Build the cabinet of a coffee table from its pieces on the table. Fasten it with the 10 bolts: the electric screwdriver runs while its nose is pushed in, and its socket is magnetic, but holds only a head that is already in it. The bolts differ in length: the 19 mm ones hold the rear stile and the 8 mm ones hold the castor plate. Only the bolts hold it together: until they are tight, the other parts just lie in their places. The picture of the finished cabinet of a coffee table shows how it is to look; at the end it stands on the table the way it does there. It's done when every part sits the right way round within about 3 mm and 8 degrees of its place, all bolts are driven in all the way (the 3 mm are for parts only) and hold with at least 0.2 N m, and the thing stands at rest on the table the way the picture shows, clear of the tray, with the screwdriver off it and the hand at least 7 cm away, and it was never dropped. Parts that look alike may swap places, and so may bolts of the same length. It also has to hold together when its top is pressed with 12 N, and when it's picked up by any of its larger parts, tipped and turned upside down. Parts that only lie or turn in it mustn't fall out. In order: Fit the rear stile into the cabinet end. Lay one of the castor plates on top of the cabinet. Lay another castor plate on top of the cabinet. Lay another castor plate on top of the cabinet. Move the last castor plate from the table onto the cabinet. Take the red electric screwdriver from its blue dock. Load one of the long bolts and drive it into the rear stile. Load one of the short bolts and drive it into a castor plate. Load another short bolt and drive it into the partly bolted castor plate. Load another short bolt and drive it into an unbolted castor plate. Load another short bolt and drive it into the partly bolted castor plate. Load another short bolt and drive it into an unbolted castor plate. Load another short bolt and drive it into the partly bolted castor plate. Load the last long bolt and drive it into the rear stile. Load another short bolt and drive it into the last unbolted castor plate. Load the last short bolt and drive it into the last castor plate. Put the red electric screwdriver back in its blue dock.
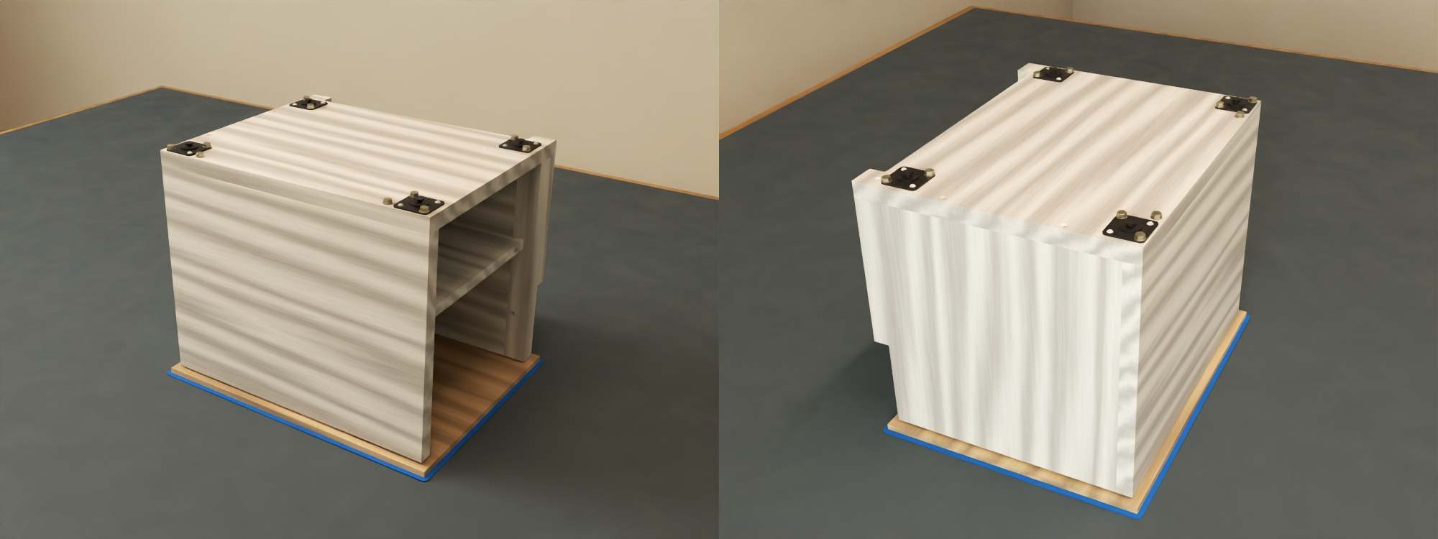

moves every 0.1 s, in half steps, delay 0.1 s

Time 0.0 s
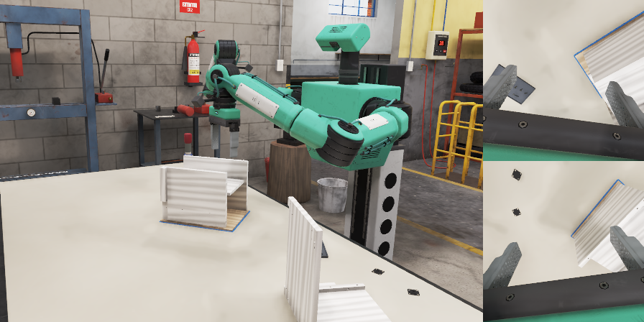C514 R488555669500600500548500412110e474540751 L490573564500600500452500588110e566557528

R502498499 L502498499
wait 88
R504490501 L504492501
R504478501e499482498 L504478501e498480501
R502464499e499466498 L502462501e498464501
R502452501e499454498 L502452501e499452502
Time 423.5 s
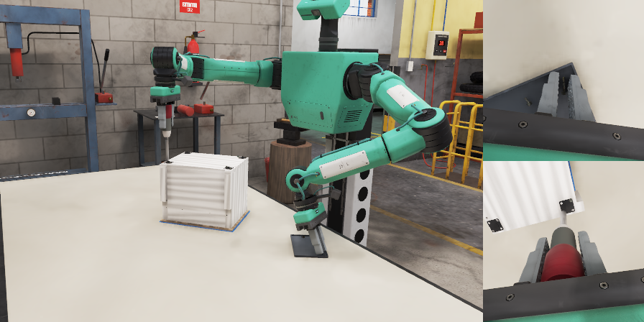C514 R441562607500600501463501407036e452518699 L562640541532593480444501417013e628549540

hold
hold
R499506502
hold
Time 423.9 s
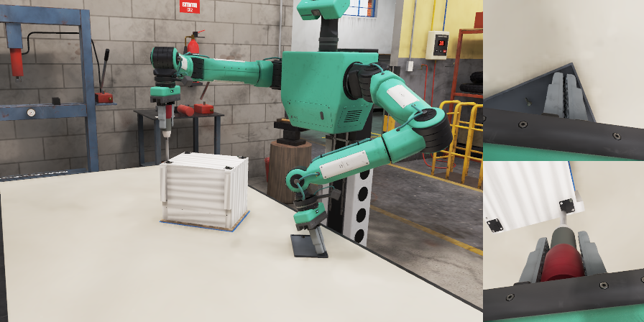C514 R441562607500600501463501407036e452518699 L562640541532593480444501417003e628549540

hold
R501506504 L499498502
L497498505
L495498506
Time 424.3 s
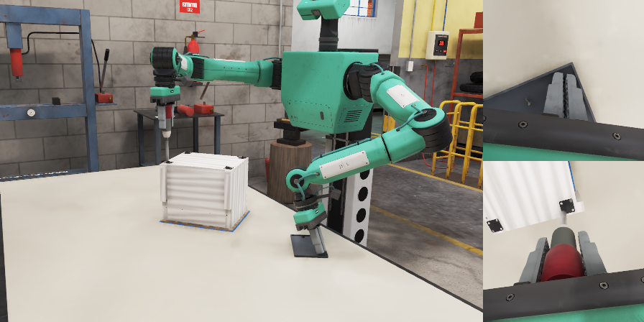C514 R441563607500600501463501407036e452518699 L561640541532593480444501417003e627549540

L495498506501500502500
L495498504501500504500
R501506502 L495498504501500504500
L495498504504500505500
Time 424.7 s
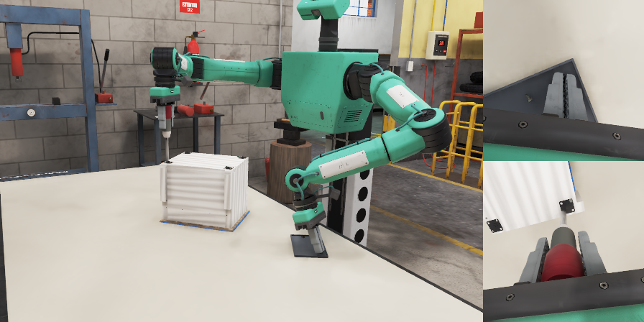C514 R441563607500600501463501407036e452518699 L560640542530593480444500417003e628549540

L495500506507500508500
L495500506508500512500e512492498
R501506504 L495500506509500514500
L495500506512500517500
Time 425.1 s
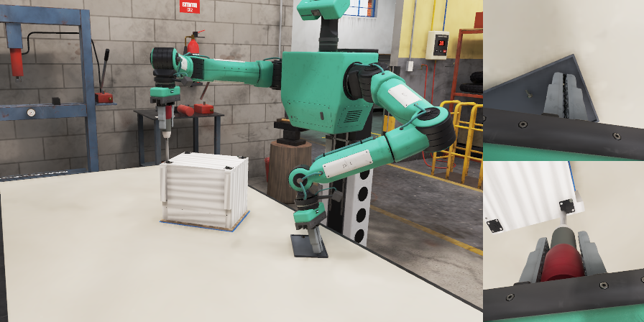C514 R441563607500600501463501407036e452518699 L559640542522596485444500417003e631548540

L497500505515500521500
L497500505515500521500
L497502503512500517500
L499502502507500510500
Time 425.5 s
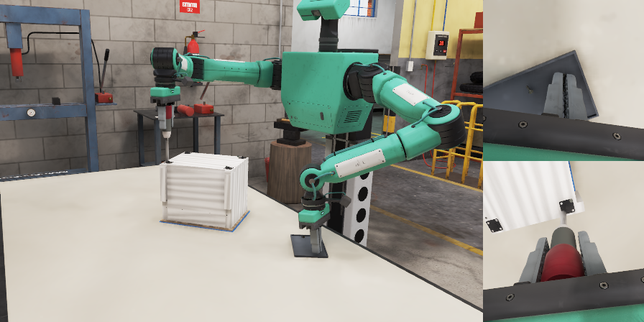C514 R441563607500600501463501407036e452518699 L559641543508600495444500417003e638547541

hold
hold
L501500502500500500495
hold
